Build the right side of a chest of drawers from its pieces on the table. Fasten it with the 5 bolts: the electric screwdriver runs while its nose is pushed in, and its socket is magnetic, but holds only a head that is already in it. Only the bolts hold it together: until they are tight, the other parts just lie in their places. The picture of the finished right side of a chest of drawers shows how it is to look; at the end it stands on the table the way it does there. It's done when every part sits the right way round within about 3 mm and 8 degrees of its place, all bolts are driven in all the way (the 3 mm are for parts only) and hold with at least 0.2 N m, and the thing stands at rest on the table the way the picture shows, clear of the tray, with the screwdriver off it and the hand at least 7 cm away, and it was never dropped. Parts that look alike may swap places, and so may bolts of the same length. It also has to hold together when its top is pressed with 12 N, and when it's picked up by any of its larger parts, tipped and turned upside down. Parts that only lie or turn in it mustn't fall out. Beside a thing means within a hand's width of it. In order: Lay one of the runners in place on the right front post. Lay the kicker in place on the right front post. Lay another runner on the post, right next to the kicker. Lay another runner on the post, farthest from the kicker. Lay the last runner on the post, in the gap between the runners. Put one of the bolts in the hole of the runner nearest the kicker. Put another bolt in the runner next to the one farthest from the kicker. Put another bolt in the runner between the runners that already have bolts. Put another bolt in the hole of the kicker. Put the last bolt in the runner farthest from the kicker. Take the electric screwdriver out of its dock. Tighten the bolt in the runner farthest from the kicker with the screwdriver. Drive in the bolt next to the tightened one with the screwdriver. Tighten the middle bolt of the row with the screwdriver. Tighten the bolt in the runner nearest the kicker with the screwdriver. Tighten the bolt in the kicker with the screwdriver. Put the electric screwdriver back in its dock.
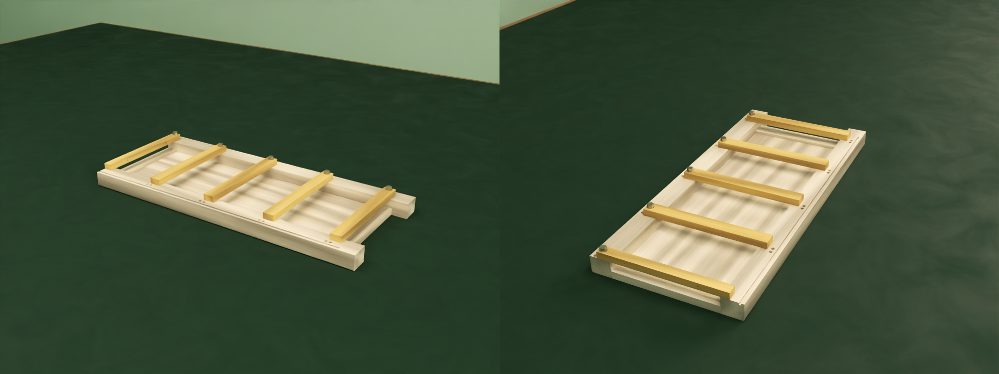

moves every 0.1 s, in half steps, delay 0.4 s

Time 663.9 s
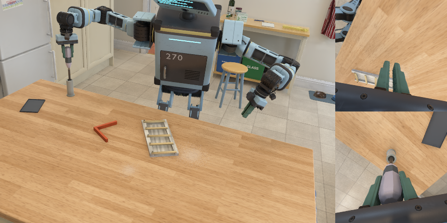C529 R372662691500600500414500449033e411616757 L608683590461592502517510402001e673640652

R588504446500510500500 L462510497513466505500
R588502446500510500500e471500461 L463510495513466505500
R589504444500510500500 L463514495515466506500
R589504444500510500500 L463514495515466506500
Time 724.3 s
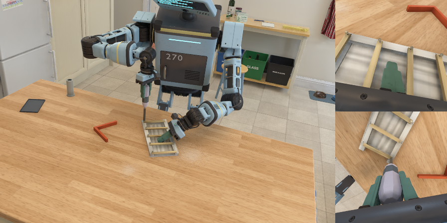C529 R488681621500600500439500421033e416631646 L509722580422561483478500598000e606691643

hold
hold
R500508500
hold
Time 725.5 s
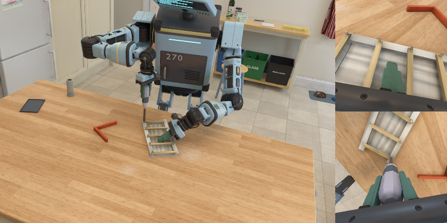C529 R488682621500600500439500421033e416631646 L509722580422561483478500598000e606691643

hold
hold
R500508500
hold
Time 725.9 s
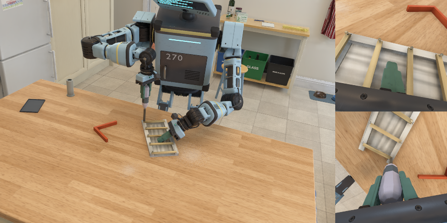C529 R488682621500600500439500420033e415631646 L509722580422561483479500598000e606691643

hold
hold
hold
R500510500
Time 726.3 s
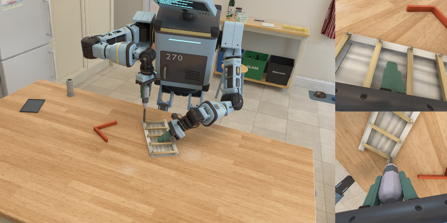C529 R488682621500600500439500421033e415631646 L509722580422561483479500598000e606691643

hold
hold
hold
hold
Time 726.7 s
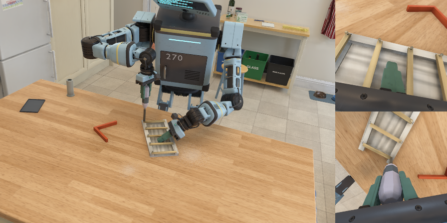C529 R488682621500600500439500421033e416631646 L509722580422561483479500598000e606691643

hold
hold
hold
hold
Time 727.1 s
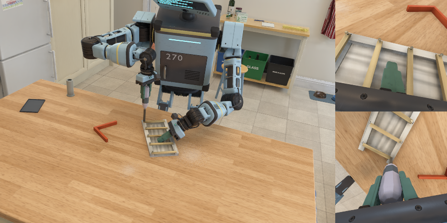C529 R488683621500600499439500421033e416631646 L509722580422561483479500598000e606691643

hold
hold
hold
hold
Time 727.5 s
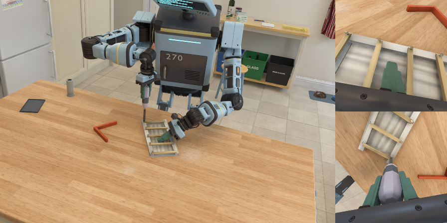C529 R488683621500600500439500420033e416631646 L509722580422561483479500598000e606691643

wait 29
R500504500
R500496500
R501486498
R501474492
R505466478
R509480454
